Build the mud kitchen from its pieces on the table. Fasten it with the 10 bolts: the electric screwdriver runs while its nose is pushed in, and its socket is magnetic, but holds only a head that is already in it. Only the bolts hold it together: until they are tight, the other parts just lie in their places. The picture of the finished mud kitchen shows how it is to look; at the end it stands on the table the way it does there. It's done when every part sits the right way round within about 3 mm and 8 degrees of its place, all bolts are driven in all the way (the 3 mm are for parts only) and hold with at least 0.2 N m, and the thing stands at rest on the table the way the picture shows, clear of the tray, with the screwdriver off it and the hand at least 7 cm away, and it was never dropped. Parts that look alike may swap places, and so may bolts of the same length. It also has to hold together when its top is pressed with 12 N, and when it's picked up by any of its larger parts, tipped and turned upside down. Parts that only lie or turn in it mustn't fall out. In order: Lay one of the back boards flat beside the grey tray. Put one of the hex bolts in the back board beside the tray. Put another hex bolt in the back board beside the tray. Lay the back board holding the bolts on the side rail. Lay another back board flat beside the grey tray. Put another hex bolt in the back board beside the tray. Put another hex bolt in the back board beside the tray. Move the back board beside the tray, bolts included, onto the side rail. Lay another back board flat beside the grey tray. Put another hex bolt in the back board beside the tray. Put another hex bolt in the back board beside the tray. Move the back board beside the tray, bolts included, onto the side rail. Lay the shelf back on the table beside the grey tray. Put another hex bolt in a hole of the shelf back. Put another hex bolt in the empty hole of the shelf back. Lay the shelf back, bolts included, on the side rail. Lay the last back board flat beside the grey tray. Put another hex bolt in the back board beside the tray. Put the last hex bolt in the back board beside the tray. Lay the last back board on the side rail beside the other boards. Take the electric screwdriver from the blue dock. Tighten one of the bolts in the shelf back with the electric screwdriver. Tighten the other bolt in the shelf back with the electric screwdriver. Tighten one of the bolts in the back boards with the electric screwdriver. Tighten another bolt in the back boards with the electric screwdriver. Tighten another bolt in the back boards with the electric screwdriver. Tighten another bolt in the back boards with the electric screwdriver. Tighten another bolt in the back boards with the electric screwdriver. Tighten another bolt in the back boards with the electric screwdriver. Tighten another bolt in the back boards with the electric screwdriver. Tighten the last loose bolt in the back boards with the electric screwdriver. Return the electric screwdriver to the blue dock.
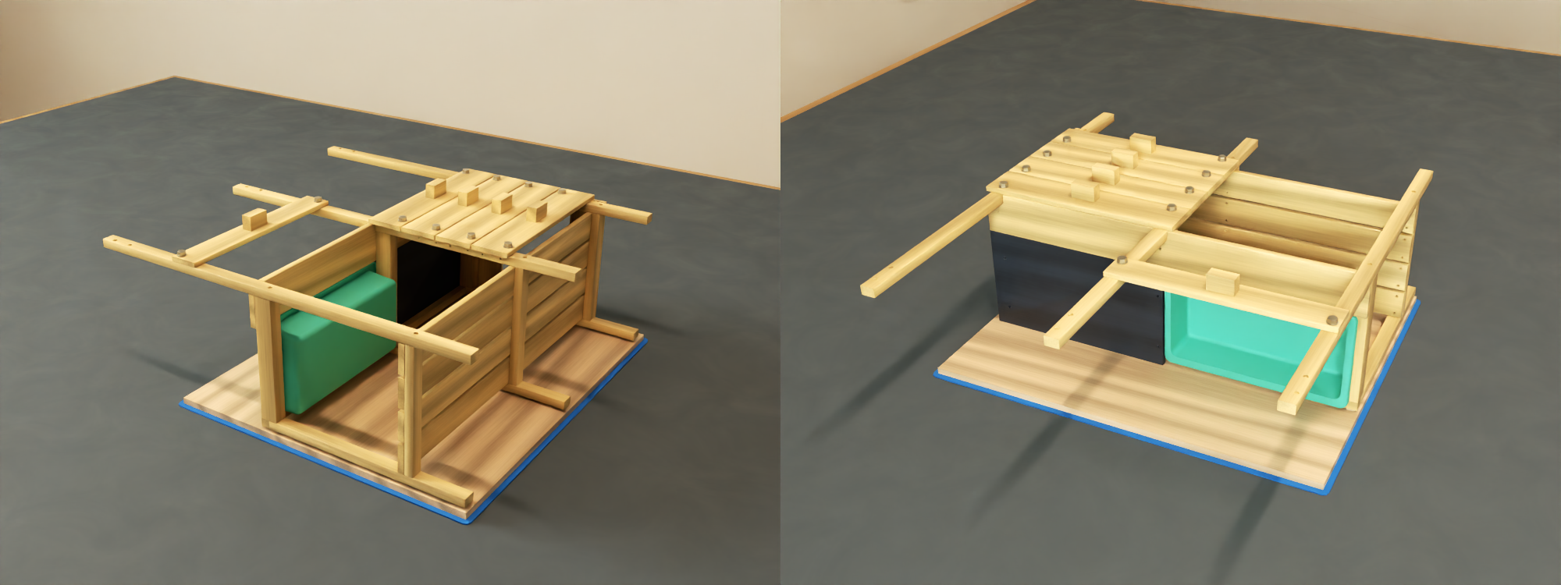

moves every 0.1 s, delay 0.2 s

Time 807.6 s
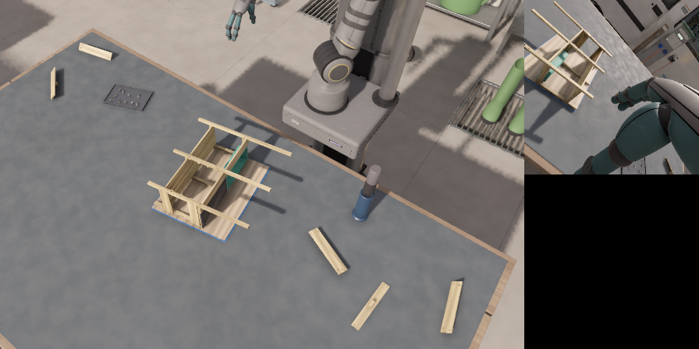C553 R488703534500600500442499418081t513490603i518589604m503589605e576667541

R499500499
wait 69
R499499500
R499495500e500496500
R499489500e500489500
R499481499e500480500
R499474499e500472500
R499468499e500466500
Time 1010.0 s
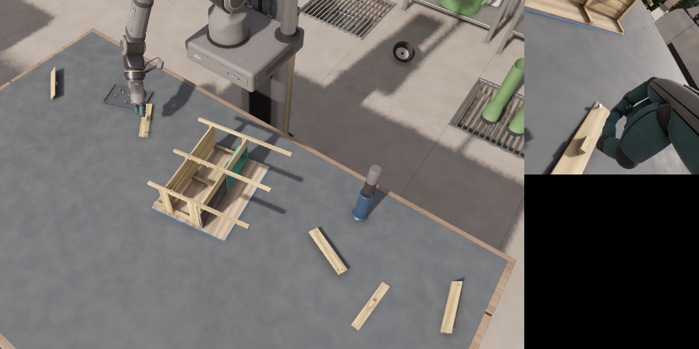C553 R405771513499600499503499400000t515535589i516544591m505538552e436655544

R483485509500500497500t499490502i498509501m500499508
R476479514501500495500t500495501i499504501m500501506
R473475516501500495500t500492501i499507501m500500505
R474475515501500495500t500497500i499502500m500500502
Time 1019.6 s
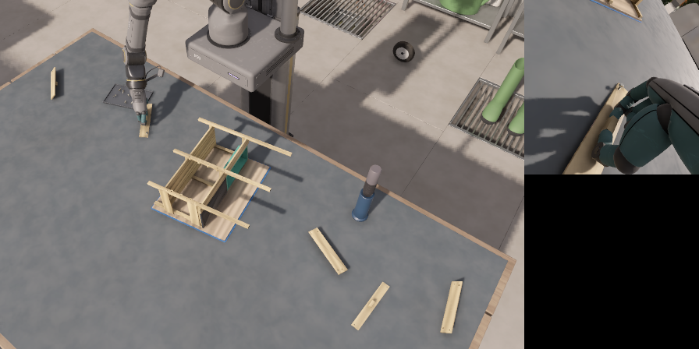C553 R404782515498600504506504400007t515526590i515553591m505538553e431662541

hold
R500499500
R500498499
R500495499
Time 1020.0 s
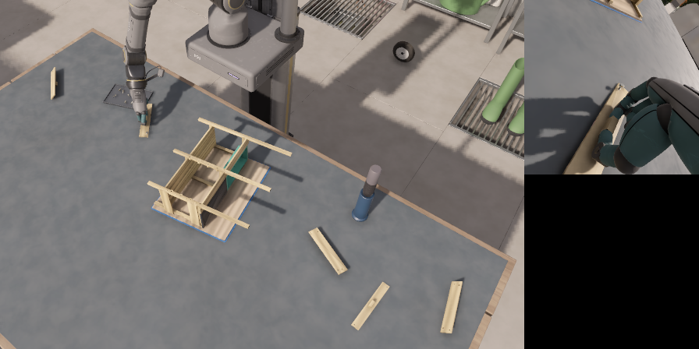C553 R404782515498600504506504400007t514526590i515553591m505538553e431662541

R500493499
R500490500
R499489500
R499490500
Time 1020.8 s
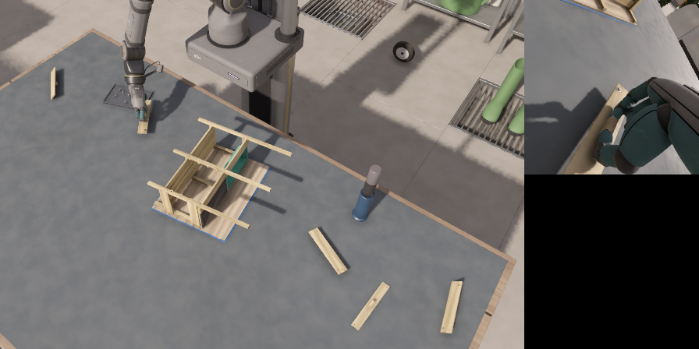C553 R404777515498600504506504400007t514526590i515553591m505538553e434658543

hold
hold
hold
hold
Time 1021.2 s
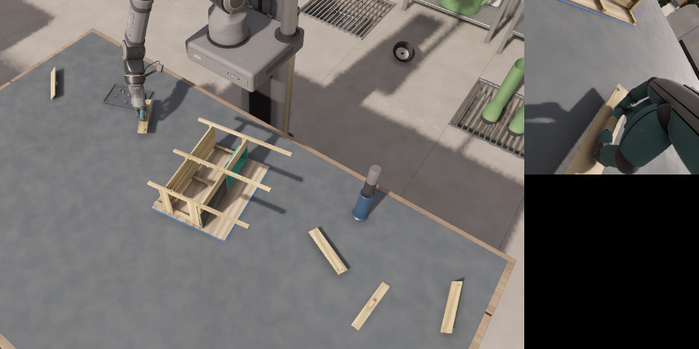C553 R404776515498600504506504400007t514526590i515553591m505538553e434658543

hold
hold
hold
hold
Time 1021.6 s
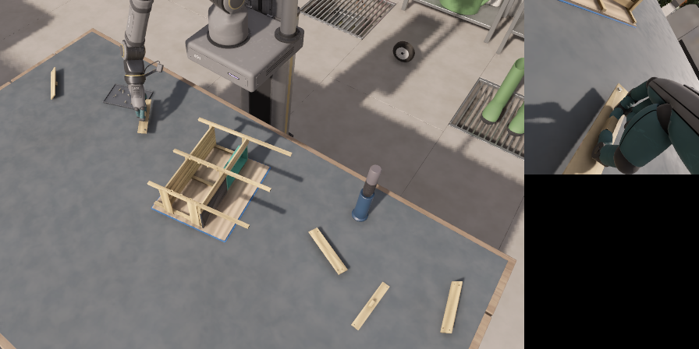C553 R404776515498600504506504400007t514526590i515553591m505538553e434658543

hold
hold
hold
hold
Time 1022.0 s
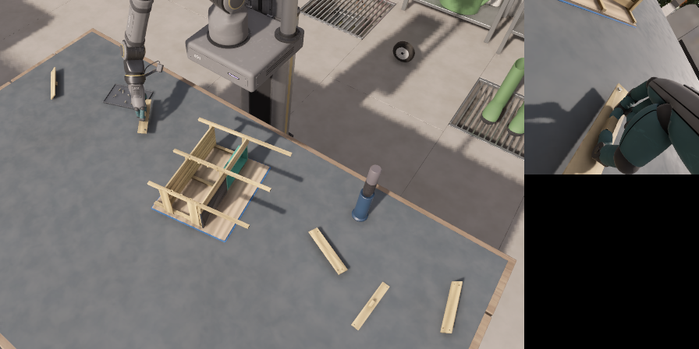C553 R404776515498600504506504400007t514526590i515553591m505538553e434658543

hold
Rt501504498
hold
hold
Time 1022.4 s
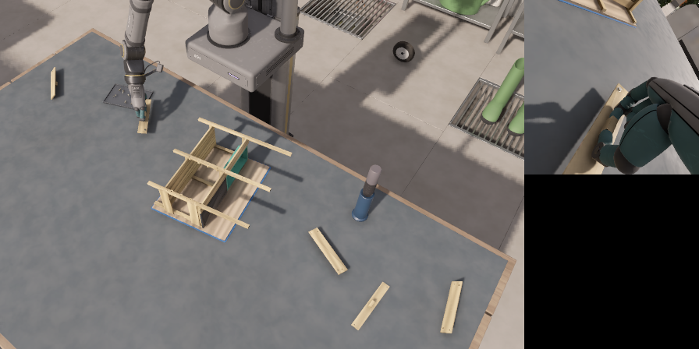C553 R404776515498600504506504400007t514526590i515553591m505538553e434658543

hold
hold
hold
hold
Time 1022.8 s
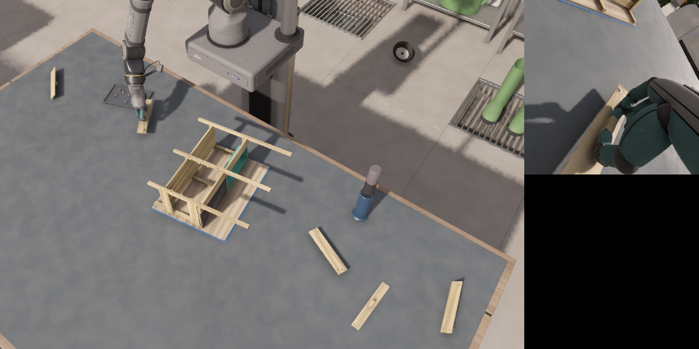C553 R404776515498600504506504400007t515526590i515553591m505538553e434658543

hold
hold
hold
hold
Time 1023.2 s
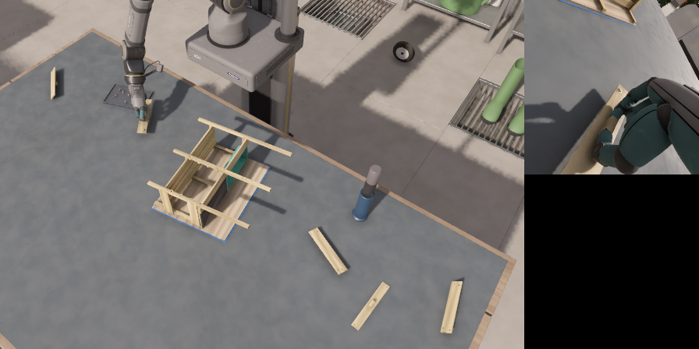C553 R404776515498600504506504400007t515526590i515553591m505538553e434658543

hold
hold
hold
hold
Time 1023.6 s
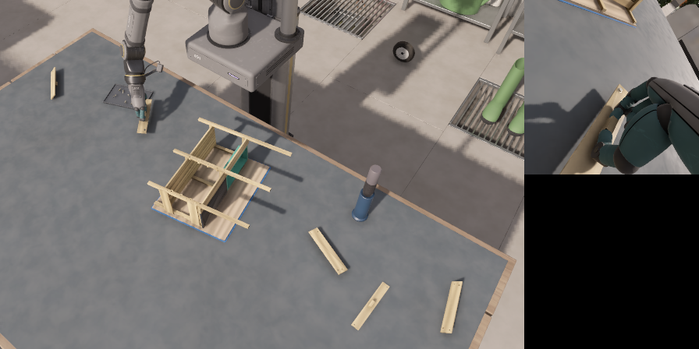C553 R404776515498600504506504400007t515526590i515553591m505538553e434658543

hold
hold
hold
hold
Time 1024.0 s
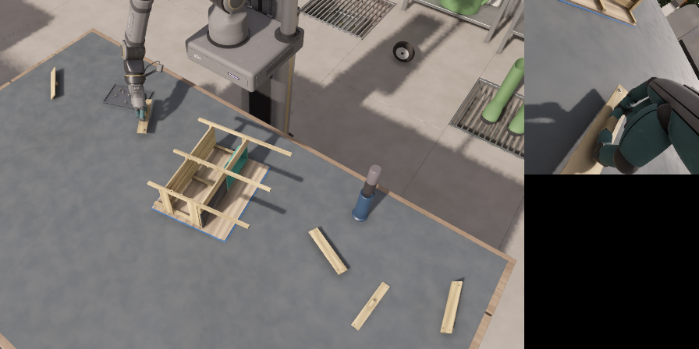C553 R404776515498600504506504400007t515526590i515553591m505538553e434658543

hold
hold
hold
hold
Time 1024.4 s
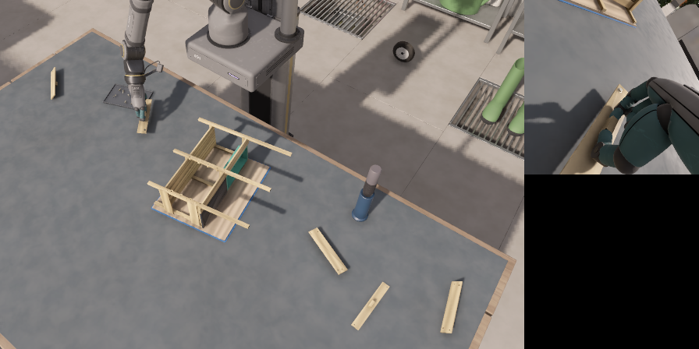C553 R404776515498600504506504400007t515526590i515553591m505538553e434658543

R500500499
R502500498
R504500495499500499500
R508501492498500499500i501495498
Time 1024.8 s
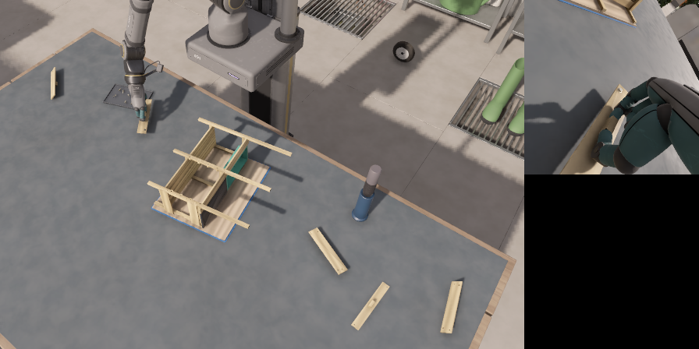C553 R404776515498600504506504400007t515526590i515553591m505538553e434658543

R510502490497500499500
R511503490498500499500
R510504490498500499500
R507506493
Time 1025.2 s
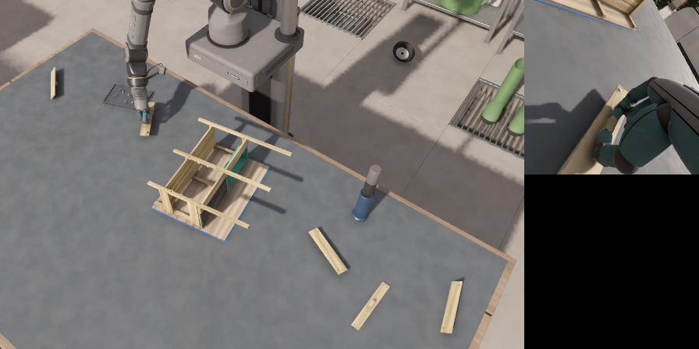C553 R407777513499600502506502400007t515526590i515553591m505538553e434658542

R504507496499500499500
R502507498
R500506499
R500506500
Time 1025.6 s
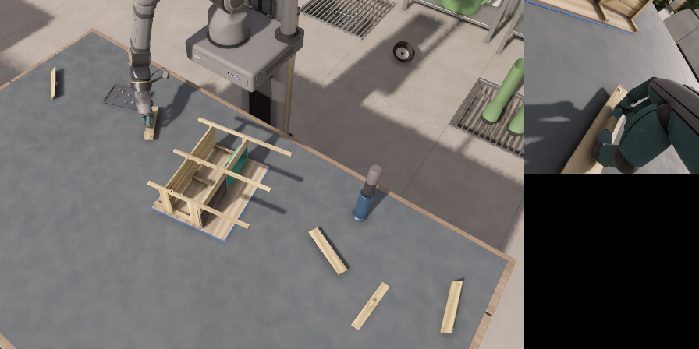C553 R410779510500600500506500400007t515526590i515553591m505538553e434660541

R499505500
R500504500
R500503501
R500503501
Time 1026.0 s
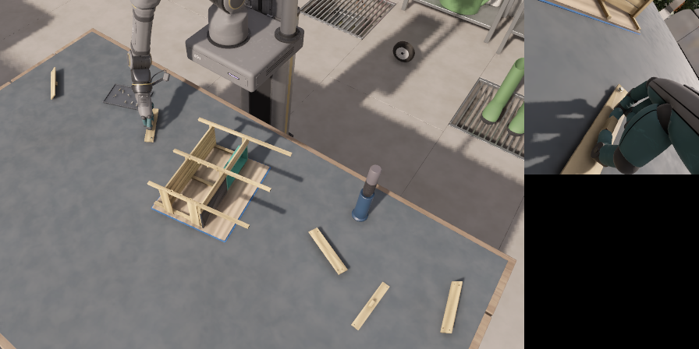C553 R410781510500600500506500400007t515526590i515553591m505538553e433661540

R500502501
hold
hold
hold
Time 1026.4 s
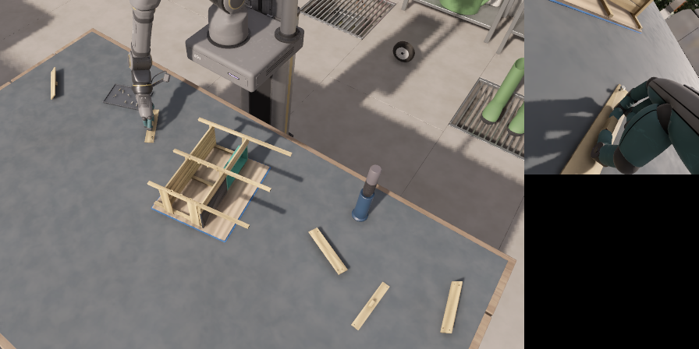C553 R410782510500600500506500400007t515526590i515553591m505538553e432662540

hold
hold
Rt500503499i501496498
Rt500501500i500499500
Rt500499500i500501500
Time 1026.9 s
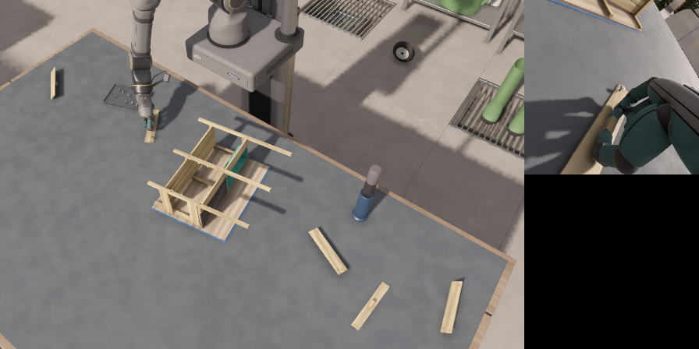C553 R410782510500600500506500400007t515526590i515553591m505538553e432662540

Rt500499500
Rt500498500i500502500
hold
Rt500498500i500502500
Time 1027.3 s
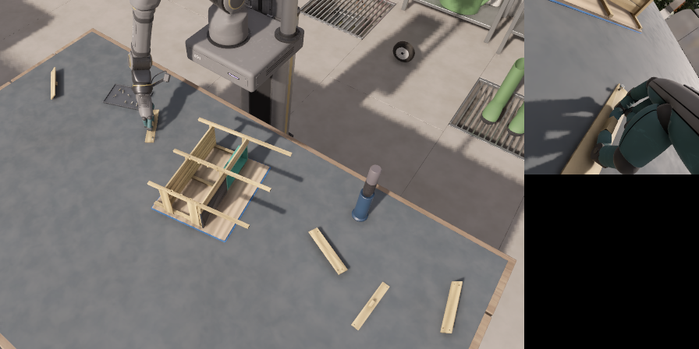C553 R410782510500600500506500400008t515525590i515554591m505538553e432662540

Rt500498500i500503500m500499503
Rt499498500i499502500m500499506
Rm500498506
Rt499497500i499502500m500500506
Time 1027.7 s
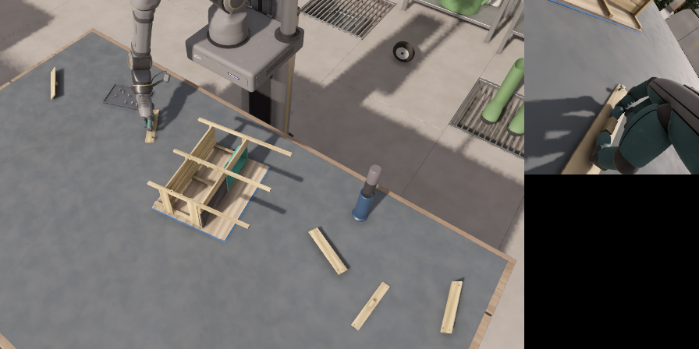C553 R410782510500600500506500400011t515523590i515556591m505538553e432662540

R500501500i500503500m500500504
hold
hold
Rm500500501
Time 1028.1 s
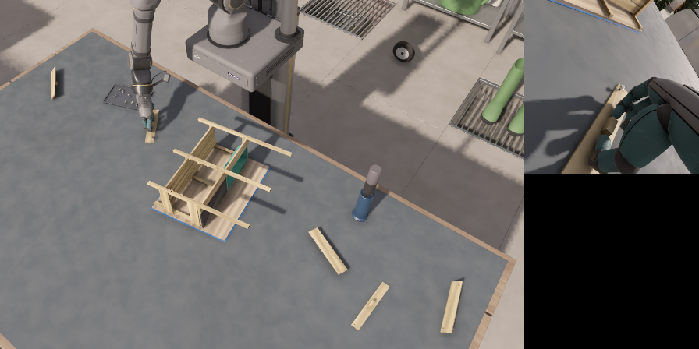C553 R410783510500600500506500400015t514520590i514559591m505537561e432662540

hold
Ri499501501
hold
hold
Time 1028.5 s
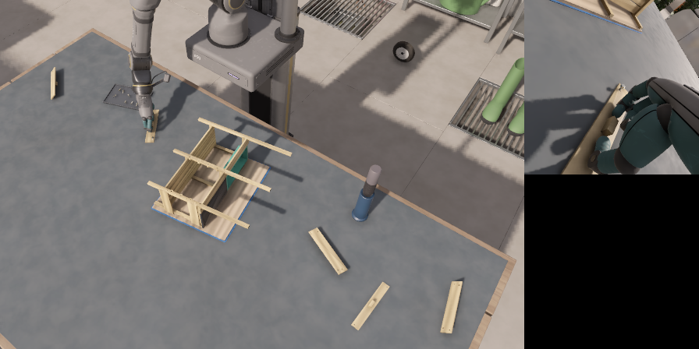C553 R410783510500600500506500400016t514519590i514559591m505537562e432663540

hold
hold
Ri499502501
hold
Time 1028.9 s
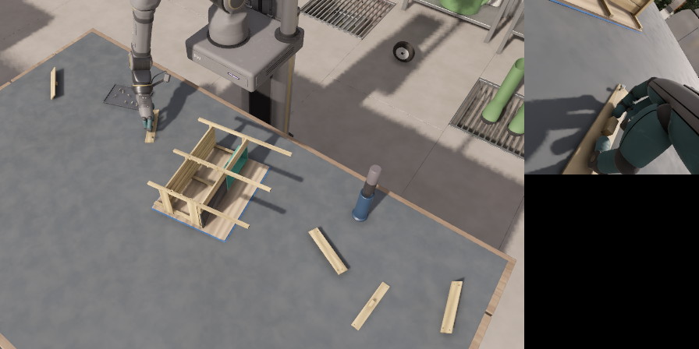C553 R410783510500600500506500400016t514519590i514559591m505537562e432663540

hold
hold
hold
hold
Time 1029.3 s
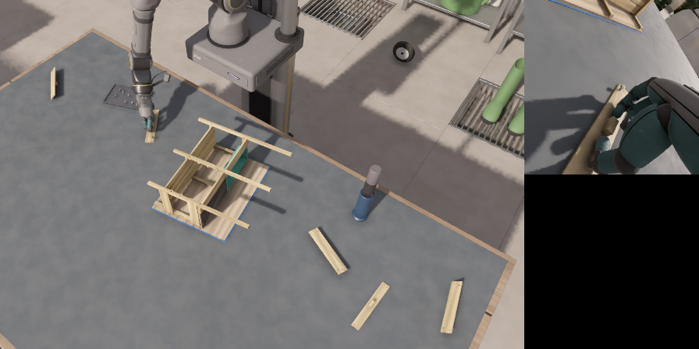C553 R410783510500600500506500400016t514519590i514559591m505537562e432662540

hold
hold
Ri499502501
hold
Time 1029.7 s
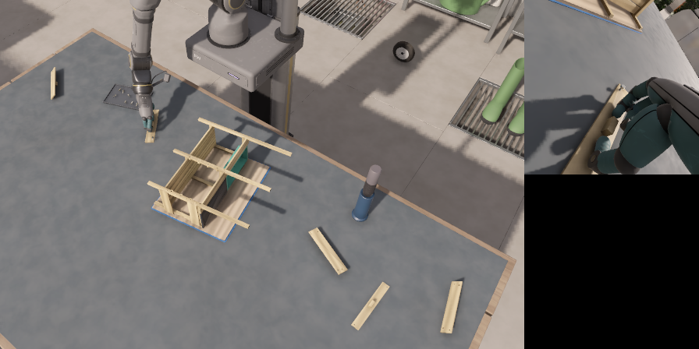C553 R410783510500600500506500400016t514519590i514559591m505537562e432662540

Rt500501500i499501501
Rt500502500i500499500
Rt500504499i500496499m500500498
Rt501505499i501495499m500500497
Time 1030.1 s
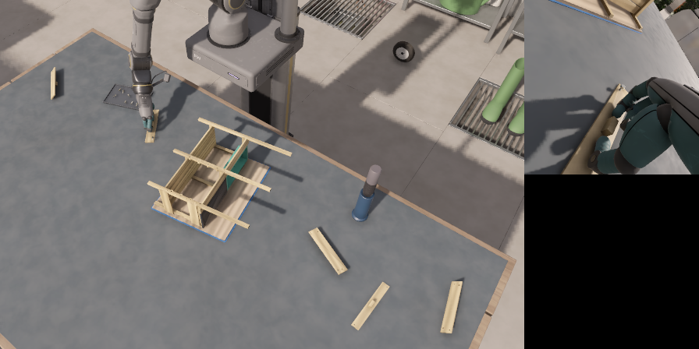C553 R410783510500600500506500400016t514519590i514559591m505537562e432662540

Rt501505499i501495499
Ri501496499m500500497
Rt500503499m500500497
hold
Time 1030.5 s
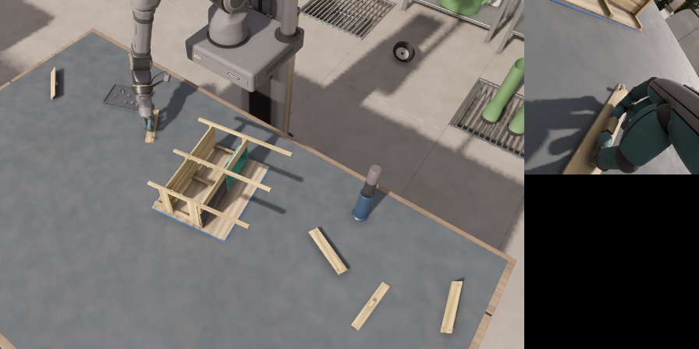C553 R410783510500600500506500400010t514523590i515556591m505537560e432663540

Rt500502499m500500497
Rt500503499i500497499
Ri500496499m500500498
Rt500503499m500500498
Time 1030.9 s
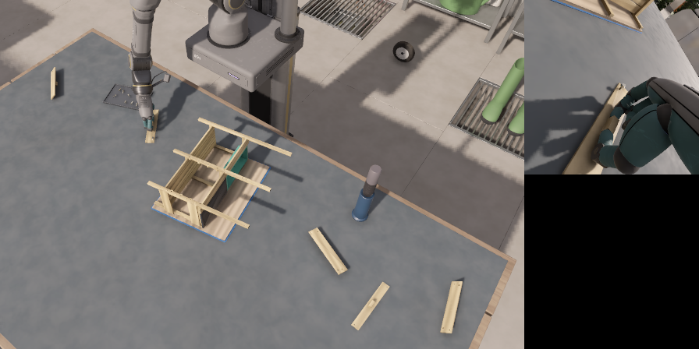C553 R410783510500600500506500400007t515526589i515554590m505537557e432663540

Rt501504499
Ri501496499m500501498
hold
hold
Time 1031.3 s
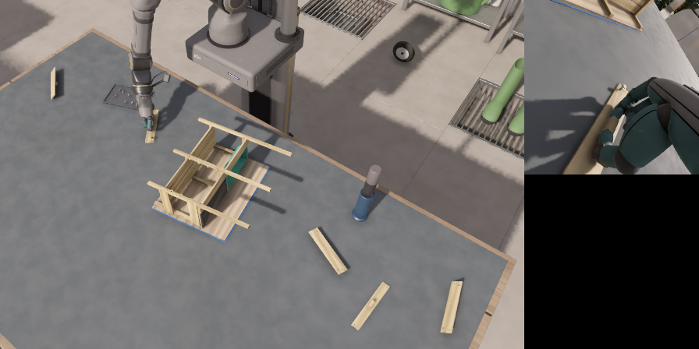C553 R410783510500600500506500400006t515526589i515553590m505537554e432663540

hold
Rt500505499
hold
hold
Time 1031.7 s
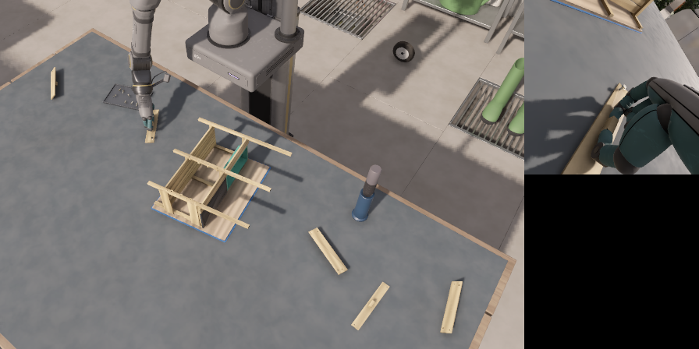C553 R410783510500600500506500400007t515526590i515553591m505538553e432663540

Ri500495498
hold
hold
hold
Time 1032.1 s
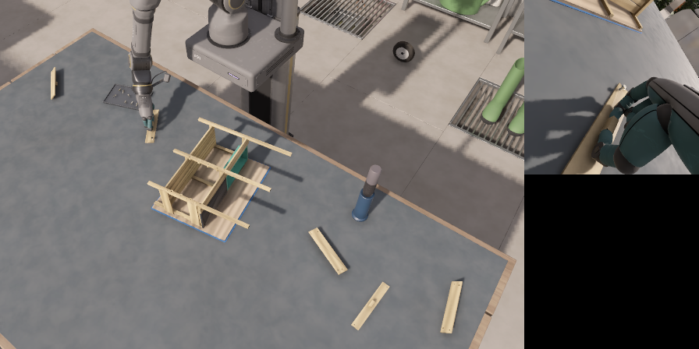C553 R410783510500600500506500400006t515526590i515553591m505538553e432663540

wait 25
R499499500
R499497500
R499493500
R500491500
R501489499
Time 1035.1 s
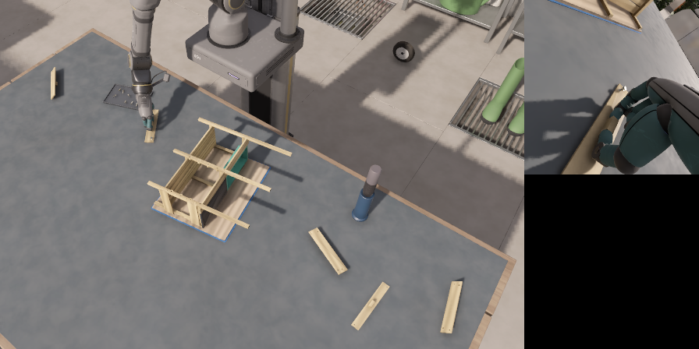C553 R410782510500600500506500400006t514526590i515553591m505538553e432662540

R501489498500501500500
R502489494500502500500
R503489490500503500500
R505488485500504500500
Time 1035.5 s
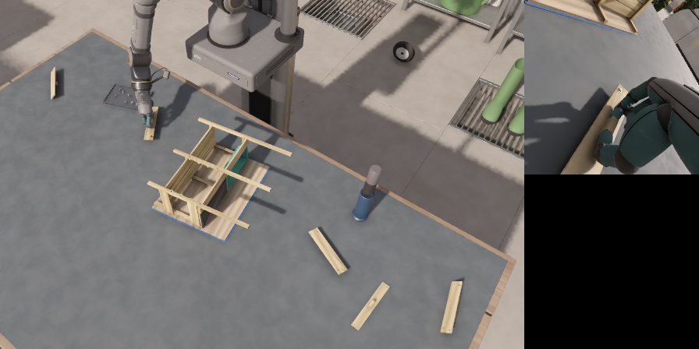C553 R410778510500600500505500400006t515526590i515553591m505538553e434659541

R506488482499505500500
R507489480499506501500
R507490478500506501500
R507492477500506500500
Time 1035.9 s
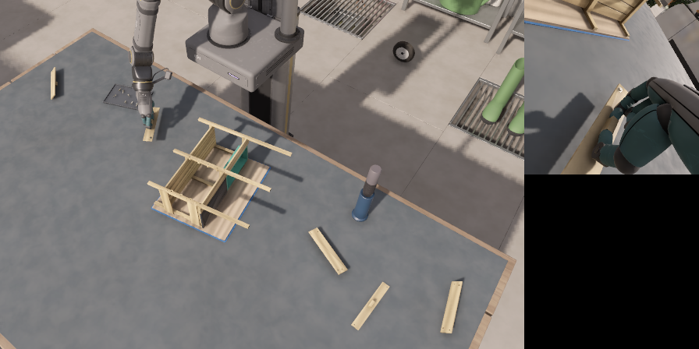C553 R412774504500600499500499400006t515526590i515553591m505538553e438656541

R506493477500506500500
R506494477500507500500
R505495477500507500500
R505495477500506500500
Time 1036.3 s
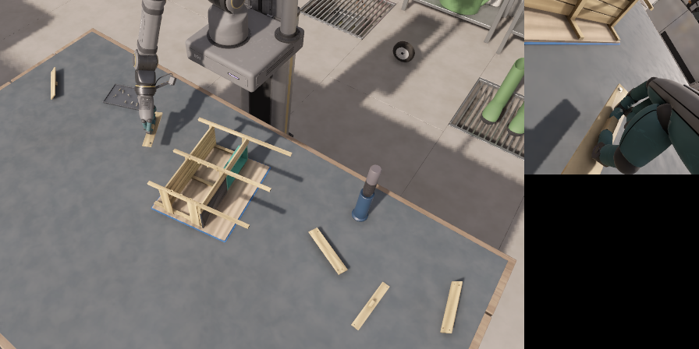C553 R415771496500600500492500400006t515526590i515553591m505538553e442654540

R505495478500506500500
R505493479500506500500
R505492479500506501500
R505490479500505501500
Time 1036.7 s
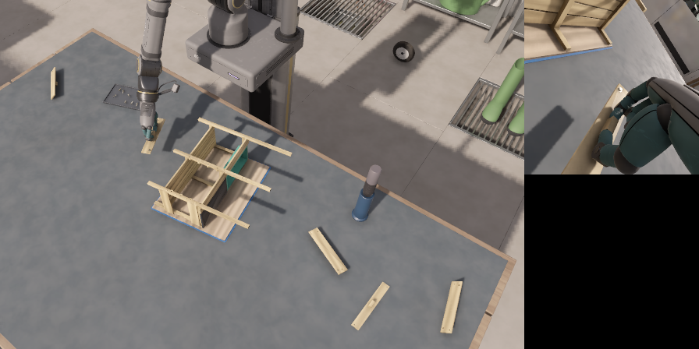C553 R417770488500600500483500401006t515526590i515553591m505538553e445653538

R506490480500505500500
R505490480499505500500
R505490480499506500500
R504489481500506500500
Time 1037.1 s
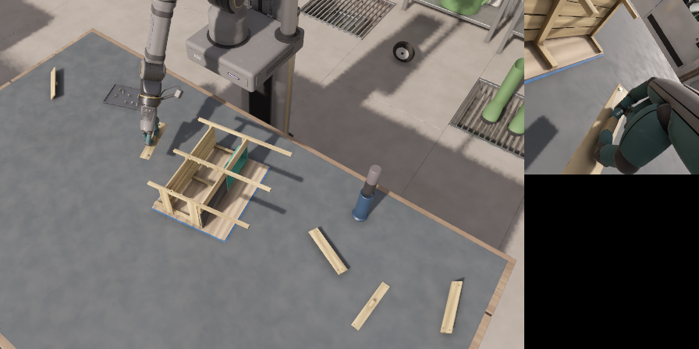C553 R419767481499600500477500403006t515526590i515553591m505538553e448652537

R503488481500505500500
R502487481500505500500
R503487481500505500500
R503486482500505500500
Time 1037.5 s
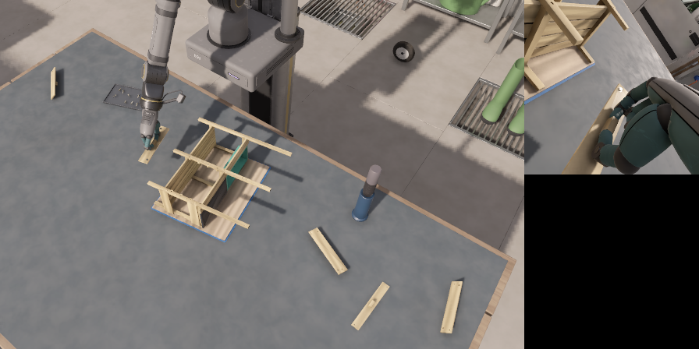C553 R421762473499600500470500405006t515526590i515553591m505538553e451652536

R502486483500504500500
R502485483500504500500
R501484484500504500500
R502483484500503500500
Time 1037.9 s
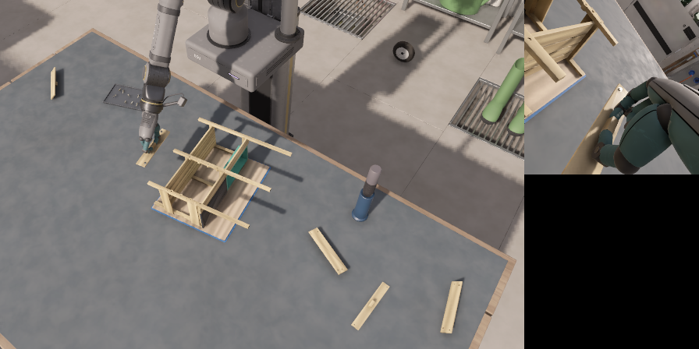C553 R423757466499600500464500407006t515526590i515553591m505538553e453651536

R502484485500503500500
R503484484500503500500
R505483484
R507482485500502500500
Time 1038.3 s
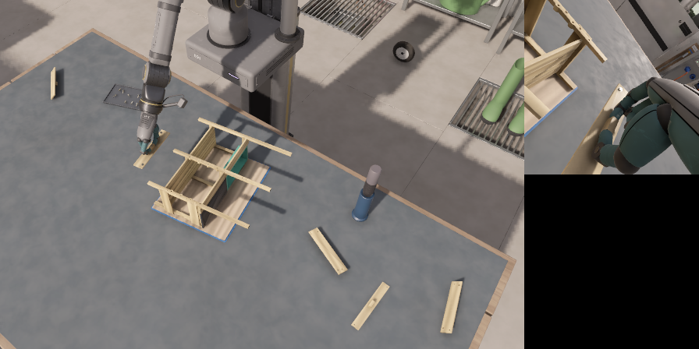C553 R424752461499600500461500408006t515526590i515553591m505538553e453650537

R507482486
R507482485
R508484485500501500500
R511487484
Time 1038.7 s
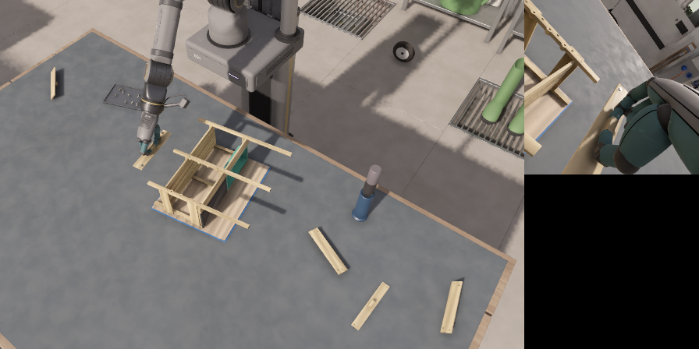C553 R427745455499600500458500409006t515526590i515553591m505538553e453650537

R516491485500501499500
R519494486
R519496487
R520498488e505503494
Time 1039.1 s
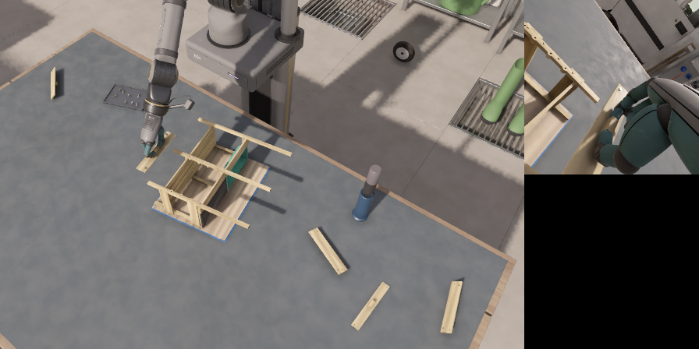C553 R432741449500600500457500410006t515526590i515553591m505538553e455650536

R519499489501500499500
R519501490
R518503491
R518507492
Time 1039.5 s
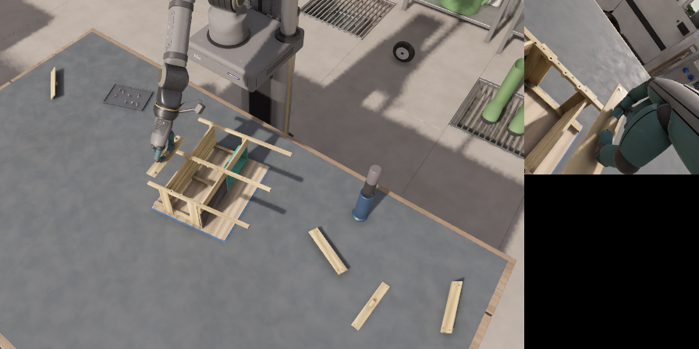C553 R439740445501600501457502410006t515526590i515553591m505538553e457651534

R515511493
R512514494
R508514495500499500500
R504511498
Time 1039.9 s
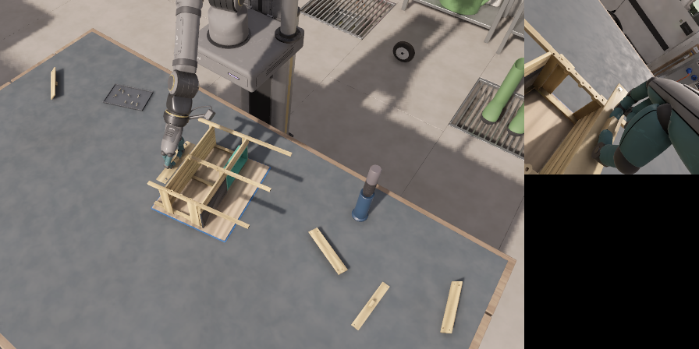C553 R446743442501600502457502410006t515526590i515553591m505538553e460653531

R501508500
R500504500
hold
hold
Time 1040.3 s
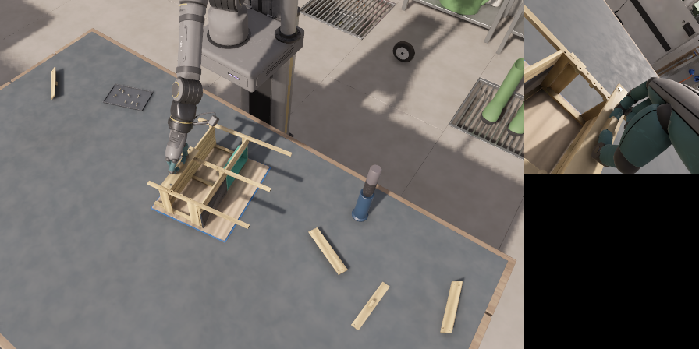C553 R448747441501600502458502409006t515526590i515553591m505538553e461655528

hold
hold
hold
hold
